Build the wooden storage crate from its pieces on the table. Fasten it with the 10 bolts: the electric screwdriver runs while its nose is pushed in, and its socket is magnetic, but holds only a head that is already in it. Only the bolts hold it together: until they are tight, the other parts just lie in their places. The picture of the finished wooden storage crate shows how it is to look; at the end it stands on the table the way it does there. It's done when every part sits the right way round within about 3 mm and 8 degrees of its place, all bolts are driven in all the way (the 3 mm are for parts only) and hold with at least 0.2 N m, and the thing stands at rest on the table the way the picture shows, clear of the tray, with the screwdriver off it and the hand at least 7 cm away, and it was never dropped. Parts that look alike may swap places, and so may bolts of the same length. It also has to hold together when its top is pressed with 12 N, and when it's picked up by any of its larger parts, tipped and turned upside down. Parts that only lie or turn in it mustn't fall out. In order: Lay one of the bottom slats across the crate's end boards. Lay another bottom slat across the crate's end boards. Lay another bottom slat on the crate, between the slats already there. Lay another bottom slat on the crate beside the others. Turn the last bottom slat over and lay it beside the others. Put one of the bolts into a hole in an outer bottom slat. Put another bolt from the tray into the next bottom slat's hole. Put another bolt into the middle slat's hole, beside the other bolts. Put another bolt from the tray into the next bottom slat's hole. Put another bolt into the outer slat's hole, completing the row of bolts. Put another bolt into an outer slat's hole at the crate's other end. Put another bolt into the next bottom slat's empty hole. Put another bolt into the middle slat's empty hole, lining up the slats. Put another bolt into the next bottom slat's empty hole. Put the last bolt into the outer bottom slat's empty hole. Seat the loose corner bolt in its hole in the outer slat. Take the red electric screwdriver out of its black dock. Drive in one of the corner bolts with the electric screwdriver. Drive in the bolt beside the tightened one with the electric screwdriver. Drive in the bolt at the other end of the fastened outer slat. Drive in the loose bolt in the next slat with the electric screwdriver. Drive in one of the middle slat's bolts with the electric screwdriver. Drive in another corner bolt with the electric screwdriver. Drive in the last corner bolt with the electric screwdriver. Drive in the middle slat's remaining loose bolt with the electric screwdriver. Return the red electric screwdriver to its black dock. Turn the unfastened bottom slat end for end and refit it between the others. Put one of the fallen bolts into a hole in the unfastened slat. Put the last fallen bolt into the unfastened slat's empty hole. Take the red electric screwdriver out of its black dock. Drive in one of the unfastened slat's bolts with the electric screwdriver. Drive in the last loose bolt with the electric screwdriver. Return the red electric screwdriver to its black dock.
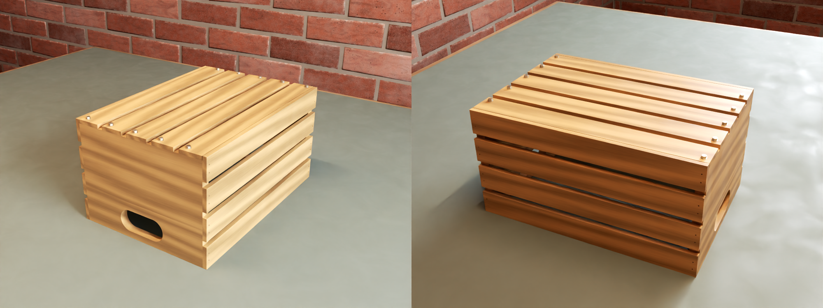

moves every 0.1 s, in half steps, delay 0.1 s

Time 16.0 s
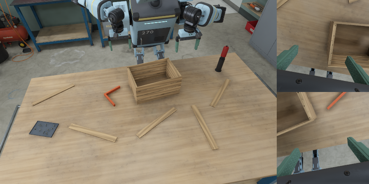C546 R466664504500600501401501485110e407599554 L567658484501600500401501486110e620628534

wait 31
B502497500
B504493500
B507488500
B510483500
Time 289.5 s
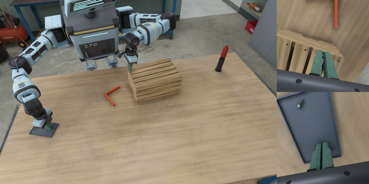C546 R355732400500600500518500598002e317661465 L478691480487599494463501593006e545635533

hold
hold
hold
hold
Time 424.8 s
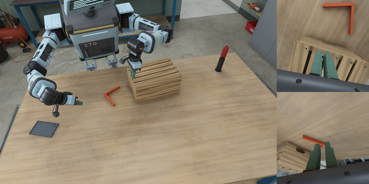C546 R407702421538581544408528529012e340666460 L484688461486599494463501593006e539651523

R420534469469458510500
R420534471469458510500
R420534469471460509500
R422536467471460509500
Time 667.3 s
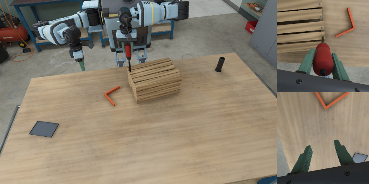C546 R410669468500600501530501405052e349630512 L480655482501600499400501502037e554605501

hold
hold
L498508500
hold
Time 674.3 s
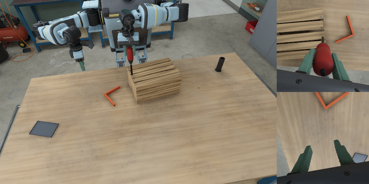C546 R410669468500600501530501405052e349630512 L483654472501600499400501502037e554607500

hold
hold
hold
hold
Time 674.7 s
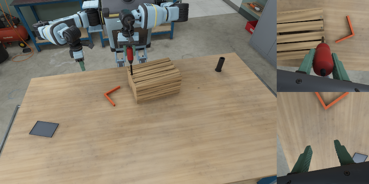C546 R410669468500600501530501405052e349630512 L483654472501600499400501502037e554607500

hold
L500508500
hold
hold
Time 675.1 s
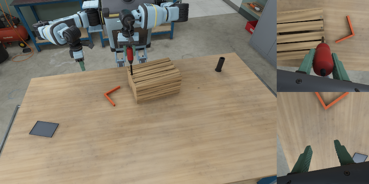C546 R410669468500600501530501405052e349630512 L483654472501600499400501502037e554607500

hold
hold
hold
L500508500
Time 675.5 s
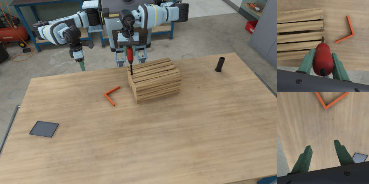C546 R410669468500600501530501405052e349630512 L483654472501600499400501502037e554607500

hold
hold
hold
hold
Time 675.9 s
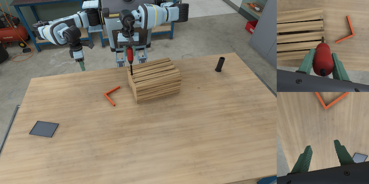C546 R410669468500600501530501405052e349630512 L483654472501600499400501502037e554608500

hold
hold
hold
L500508500
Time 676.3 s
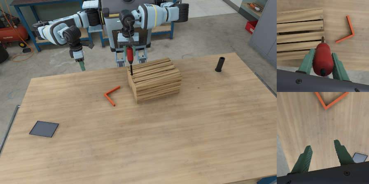C546 R410669468500600501530501405052e349630512 L483655472501600499400501502037e554608500

hold
hold
hold
hold
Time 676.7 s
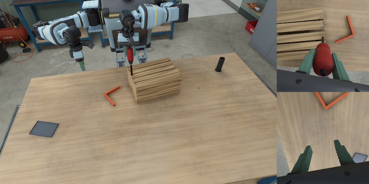C546 R410669468500600501530501405052e349630512 L483655472501600499400501502037e554608500

hold
hold
hold
hold
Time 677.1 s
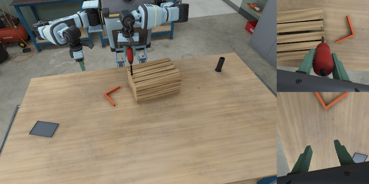C546 R410669468500600501530501405052e349630512 L483655472501600499400501502037e554608500

L500508500
hold
hold
hold
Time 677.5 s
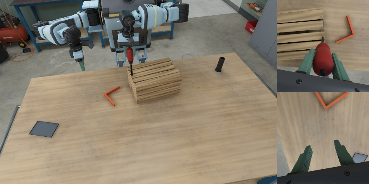C546 R410669468500600501530501405052e349630512 L483655472501600499400501502037e554608500

hold
hold
hold
hold
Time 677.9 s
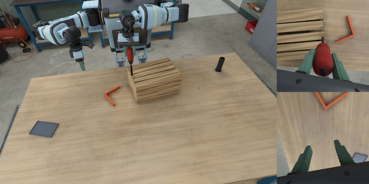C546 R410669468500600501530501405052e349630512 L483655472501600499400501502037e554608500

L498508500
hold
hold
L500506500
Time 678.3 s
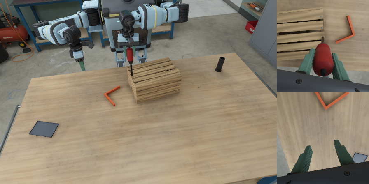C546 R410669468500600501530501405052e349630512 L483655472501600499400501502037e554608500

hold
hold
hold
hold
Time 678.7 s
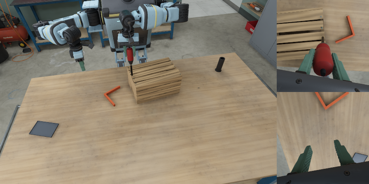C546 R410669468500600501530501405052e349630512 L483655472501600499400501502037e554608500

L500500500
L500484500
L501466494
L504446483
